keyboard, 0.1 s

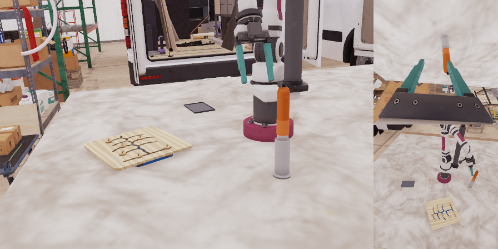R 170 189 936, 6 91 -42, 99 0 14, 60. Camera 443, -2 31 95, 100 6 0

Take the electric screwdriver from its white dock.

> d9 r3 s1 q1
